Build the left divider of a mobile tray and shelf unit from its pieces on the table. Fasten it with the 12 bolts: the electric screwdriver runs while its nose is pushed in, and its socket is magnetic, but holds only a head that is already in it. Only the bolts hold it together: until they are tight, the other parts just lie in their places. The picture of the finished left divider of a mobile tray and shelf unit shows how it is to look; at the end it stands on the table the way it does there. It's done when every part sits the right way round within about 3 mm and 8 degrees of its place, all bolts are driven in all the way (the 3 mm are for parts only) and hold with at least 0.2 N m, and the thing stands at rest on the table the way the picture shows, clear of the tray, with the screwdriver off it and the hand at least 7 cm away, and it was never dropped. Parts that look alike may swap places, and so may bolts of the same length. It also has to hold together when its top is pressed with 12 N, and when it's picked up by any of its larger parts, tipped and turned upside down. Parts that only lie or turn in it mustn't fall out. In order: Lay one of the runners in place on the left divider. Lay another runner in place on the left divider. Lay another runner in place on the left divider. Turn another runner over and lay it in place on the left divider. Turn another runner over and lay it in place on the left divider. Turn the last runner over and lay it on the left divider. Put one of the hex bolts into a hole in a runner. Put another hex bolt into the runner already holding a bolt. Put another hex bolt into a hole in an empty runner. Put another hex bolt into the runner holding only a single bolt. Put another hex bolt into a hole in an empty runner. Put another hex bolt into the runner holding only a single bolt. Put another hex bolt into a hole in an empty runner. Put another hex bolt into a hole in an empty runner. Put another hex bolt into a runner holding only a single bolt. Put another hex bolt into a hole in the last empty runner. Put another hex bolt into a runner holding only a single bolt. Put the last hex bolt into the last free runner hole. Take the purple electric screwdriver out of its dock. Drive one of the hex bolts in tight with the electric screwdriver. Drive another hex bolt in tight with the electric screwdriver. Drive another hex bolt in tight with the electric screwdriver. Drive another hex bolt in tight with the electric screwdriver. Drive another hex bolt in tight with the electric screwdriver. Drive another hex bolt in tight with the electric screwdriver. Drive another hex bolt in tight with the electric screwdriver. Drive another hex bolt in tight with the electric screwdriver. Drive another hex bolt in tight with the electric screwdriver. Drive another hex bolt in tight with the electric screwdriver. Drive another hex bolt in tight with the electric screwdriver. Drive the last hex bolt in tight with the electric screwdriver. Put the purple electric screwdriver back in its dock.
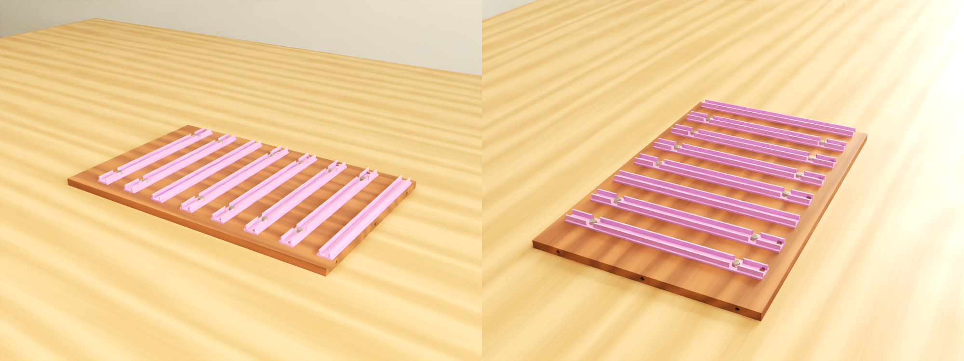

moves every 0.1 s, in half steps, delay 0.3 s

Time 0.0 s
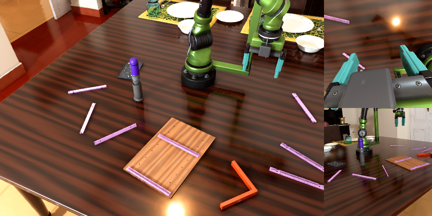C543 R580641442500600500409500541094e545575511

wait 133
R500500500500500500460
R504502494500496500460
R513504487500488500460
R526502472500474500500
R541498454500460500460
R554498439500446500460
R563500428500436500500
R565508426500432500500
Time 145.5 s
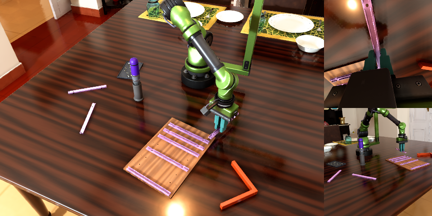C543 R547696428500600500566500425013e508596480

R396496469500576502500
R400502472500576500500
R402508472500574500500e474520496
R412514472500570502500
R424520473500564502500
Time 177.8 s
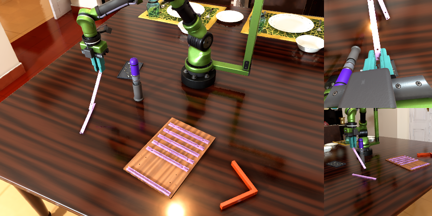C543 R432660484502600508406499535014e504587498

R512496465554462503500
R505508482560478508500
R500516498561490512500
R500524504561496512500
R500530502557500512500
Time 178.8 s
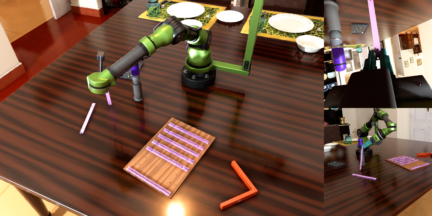C543 R437660469483553583402500480014e507613465

R512544439480500495500
R514550439464500492500
R514554439451500489500
R510558440443500486500
R507558444437502486500
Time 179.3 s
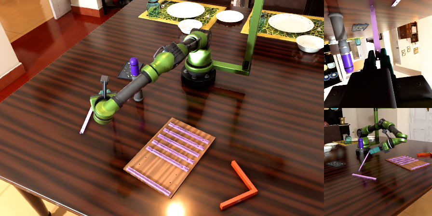C543 R439671456481541589402500479014e505631457

R507558450435502486500
R507558458433500488500
R508562464433500488500
R508560470435500488500
R505554478441500488500
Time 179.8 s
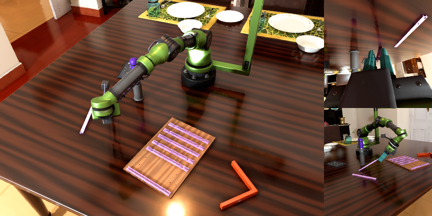C543 R442686441488580559402501480014e501623462

R505546484450502491500
R503536490464502494500
R500528494478500497500
R498518498
R500510500
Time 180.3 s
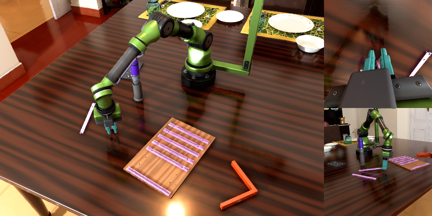C543 R444701434498599510402500480014e496608476

hold
R500502500500500498500
hold
R500500500
hold
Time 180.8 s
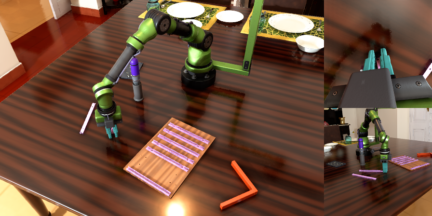C543 R444705434499600500402500480014e494608478

R500500500500500500514
R500500500500500500510
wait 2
R500496502500500500506
R500492502
R497486510
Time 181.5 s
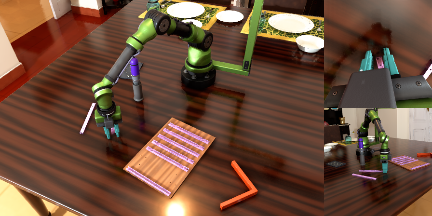C543 R444706434500600500402500480028e493608478

R495482524
R491480546
R488482563
R485482581
R482480591
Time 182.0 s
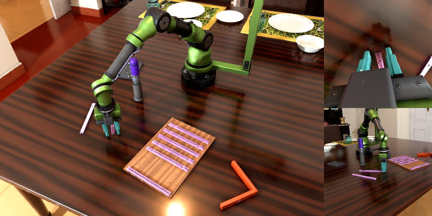C543 R444703436500600500402500480034e494606480

R480480591
R481484579
R484488561
R489492541
R495496524
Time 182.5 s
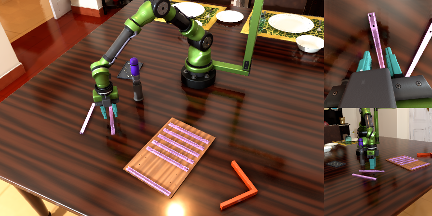C543 R439698457500600500402500480034e494597492

hold
hold
hold
hold
hold
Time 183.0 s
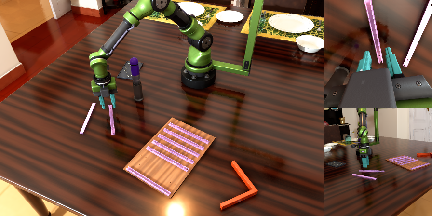C543 R437696467500600500402500480034e493594497

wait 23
R500504498500500500494
R502512496
R502522492
R501530488
R501534488
R502532492
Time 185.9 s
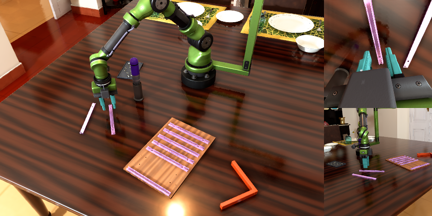C543 R437698466500600500402500480030e493595496

R502524494
R500516496
R500508500500500502503
hold
R500502502500500500500
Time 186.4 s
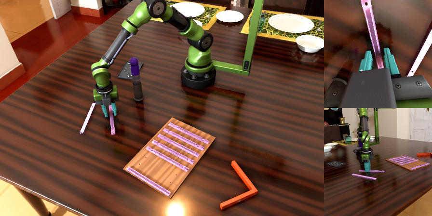C543 R437705464500600500402500480028e490599493

hold
R500502500500500500494
hold
hold
hold
R498502500500500500494
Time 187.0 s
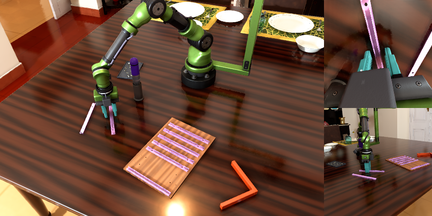C543 R437706464500600500402500480031e490599493

hold
R500502500500500500494
hold
R502502500500500500496
hold
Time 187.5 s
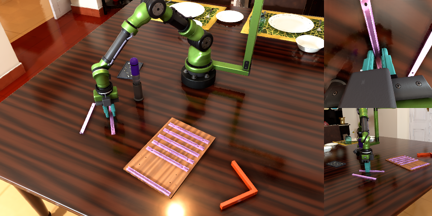C543 R437706464500600500402500479018e490599493

R500502500500500500497
hold
hold
R500504500500500500504
hold
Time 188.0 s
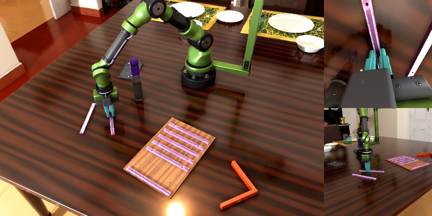C543 R437705464500600500402500480010e490599493

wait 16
R500500500
R502496498
R504482494500498500500
R509468489500496500500
R518462471500490500500
R533462452500486500500
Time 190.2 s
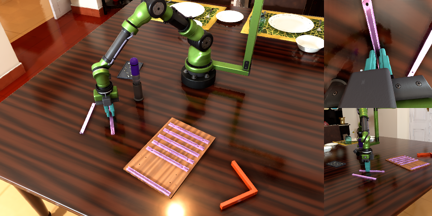C543 R438705464500600500402500479010e490599493

R546468433500480500500
R557476421500476500500
R561486418500472500500
R563492416500472500500
R563498416500472500500e526508462
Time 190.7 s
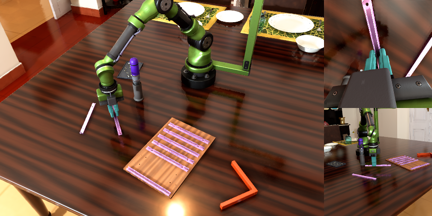C543 R446696452500600500406500467010e496595492

R565500414500472500500
R564502412498472500500
R562502412498474500500
R562504410498474500500
R562506412500472500500
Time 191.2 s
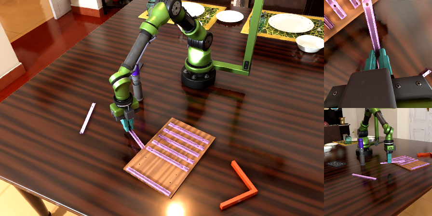C543 R463694430500600500417500444010e503596483

R559512416500472500500
R555516423500474500500
R548522437498480500500
R541526450498486500500
R526524470498490500500
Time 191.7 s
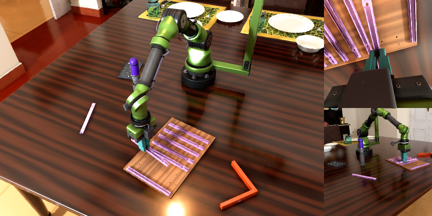C543 R479696407500600500434500425010e508604471

R513516487
R502508496
hold
R500502500
hold
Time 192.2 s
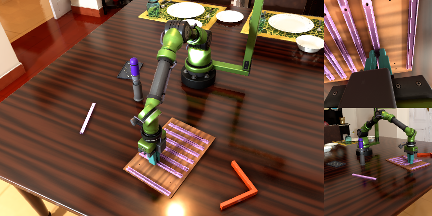C543 R487701397500600499442499419010e510611464

R500500500502500500500
hold
hold
hold
hold
hold
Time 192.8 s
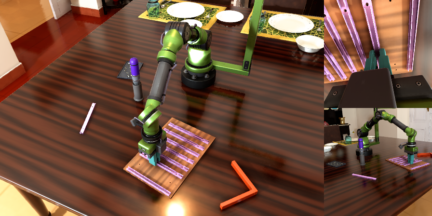C543 R487702397500600500442500419010e510612464

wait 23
R500502502
R498504502
R498504502
R500504500
R500504500
R500504500
R500504500
R502506500
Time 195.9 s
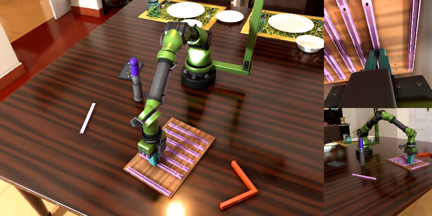C543 R486703398500600500442500419010e510612464

hold
hold
hold
hold
hold
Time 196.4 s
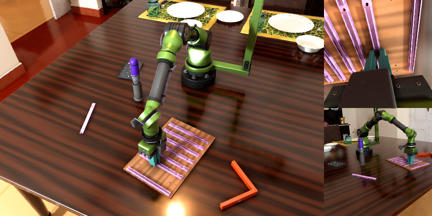C543 R487703398500600500442500419010e510612464

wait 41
R500504500500500500514
R500504500500500500511
hold
hold
hold
hold
R500498500
R500494500
R500488500500500500509
R498480500
R498478502
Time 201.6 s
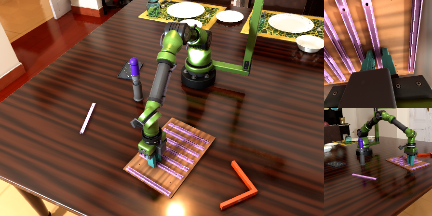C543 R487704398500600500442500419021e510612464

hold
R500496500
hold
hold
hold
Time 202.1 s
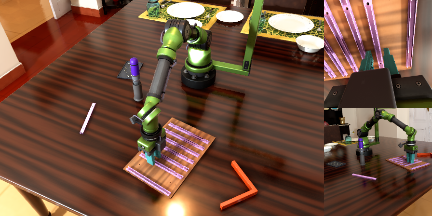C543 R486700398500600500442500419030e510610465

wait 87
R500498502
R496494506498502500500
R487488513498506498500
R474482528496510494500
R459480546493516490500
R446480561489524487500
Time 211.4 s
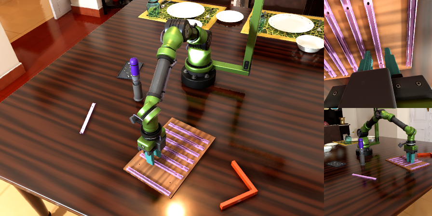C543 R486699398500600500441500419030e510610465

R438482568487528487500
R431486574485530485500
R429490578483530485500
R429492580483530487500
R429494582483530489500
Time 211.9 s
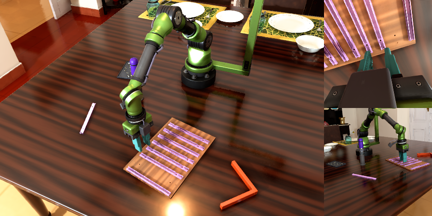C543 R475694411508599491428500431030e503601477

R427498586483530489500
R426498588483530491500
R431498586481530491500
R435498586480530493500
R433500584480530493500e478500561
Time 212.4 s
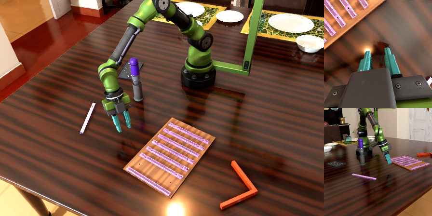C543 R455692432515595472412500453030e493596495

R431502584480532495500e481506547
R429506584480530497500e482510535
R429510584480530497500e480514525
R429516582480530499500e475522518
R435520576480528501500e473526514
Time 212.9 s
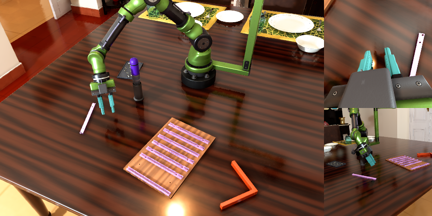C543 R437692455510587451402500480030e486595512

R448522565484522501500e475526508
R461520548488518501500e480524503
R476516527492512500500
R487512513e490512497
R494506506
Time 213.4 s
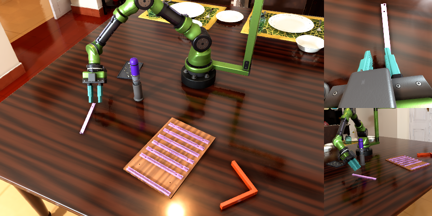C543 R420696475497577436400500505030e480601517

hold
hold
hold
hold
hold
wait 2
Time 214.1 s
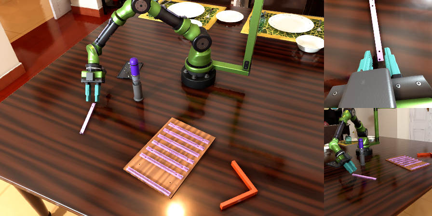C543 R416699479493574433401500510030e477604517

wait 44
R500502500500500500496
R498506500
R498510502e497506492
R498516502500500500506
R500520502500500500514e493512488
R500516502
R500510500
R498506500
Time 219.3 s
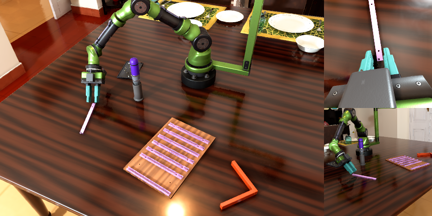C543 R415701479493574433401501510026e476605516

R500504500500500502496
R500502500500500500496
R500502500500500500500
hold
R502502500500500500496
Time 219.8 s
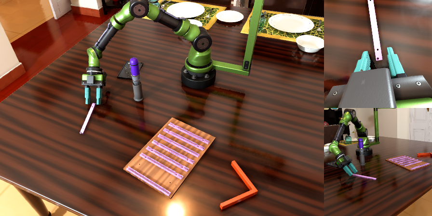C543 R415703480493574433401500510040e475607515

hold
R500502500500500500496
hold
R500502498500500500496
hold
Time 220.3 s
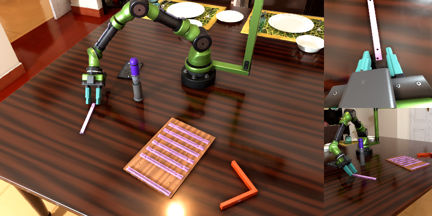C543 R415703480493574433401500510036e475607515

hold
R500502498500500500496
hold
R500502500500500500496
hold
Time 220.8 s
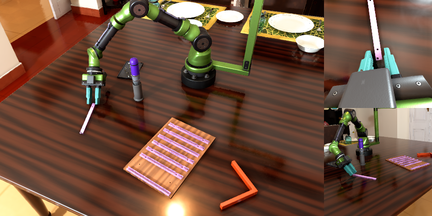C543 R415703480493574433401500510028e475607515

R500502498500500500496
hold
R500502498500500500496
hold
R500502498500500500496
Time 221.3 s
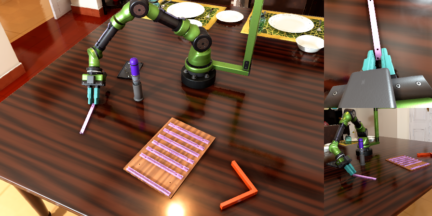C543 R415703480493574433401500510017e475607515

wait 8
R500492498
R500478498502500500500
R500452498510498499500
R502428498518496497500
R506414494528496498500
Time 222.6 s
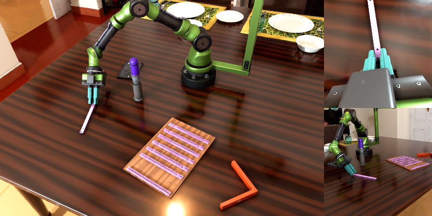C543 R415702479493574433401500511014e476607515

R510412493536494496500
R517416489542492497500
R523422485546490497500
R529428482550488499500
R535430480552486499500
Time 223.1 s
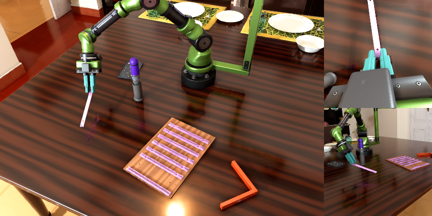C543 R417685479496586449400500507014e486596508

R539432480554484499500e543494447
R543440481556482501500
R545452479558482504500
R544462477560482506500
R537474480562484508500
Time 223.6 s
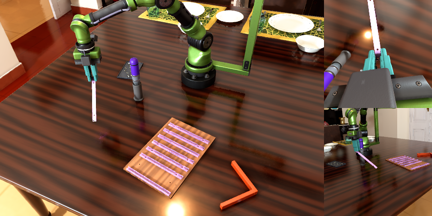C543 R426663474500600497400500494014e499591496

R529486488562488508500
R518500493562492510500
R508510499561496512500
R502520500561500512500
R500528500559500512500
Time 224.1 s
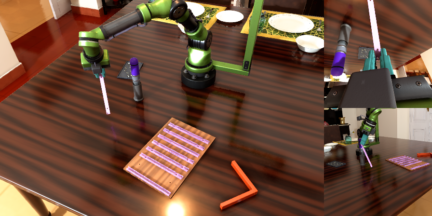C543 R435656469490587549402500481014e508595481

R502534494554500509500
R507538486546500509500
R508538474534500506500
R508536460520500503500
R509534450504500500500
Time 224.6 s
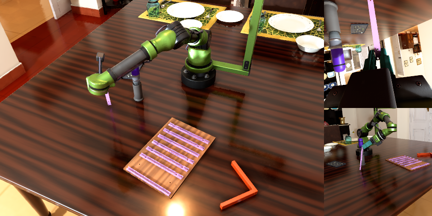C543 R436661469483553583402500480014e509614463

R513540445488500497500
R514546441472500492500
R514552437459500489500
R512558439447500489500
R509560444439502486500
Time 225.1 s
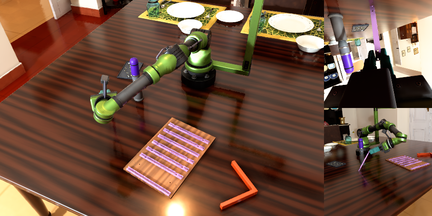C543 R439671456481541589402499479014e508631456

R509562448435500486500
R507560454433500486500
R509560458433500488500e498428536
R508560464435502488500
R508556472439502488500
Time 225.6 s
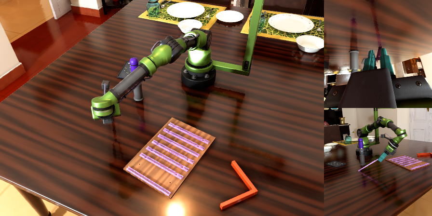C543 R442686441488580559402500479014e504625460

R505550480445500489500
R503540486456500491500
R500532494470500496500
R500522498484500497500
R502514498
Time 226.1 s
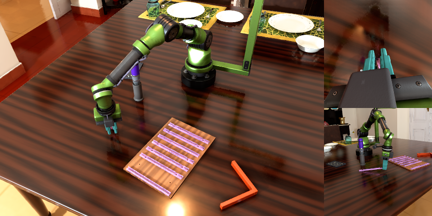C543 R444701434498599510402500479014e501610470

R500508498
hold
hold
hold
hold
